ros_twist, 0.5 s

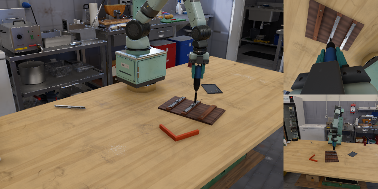R 416 28 185, 1 0 -100, -72 -70 0, 35. Camera 1220 -1065 647, -69 60 -40, 66 75 0

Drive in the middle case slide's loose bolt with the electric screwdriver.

twist: {linear: {x: 0.000, y: 0.000, z: -0.005}, angular: {x: 0.00, y: 0.00, z: 0.00}}
gripper: {position: 0.000}
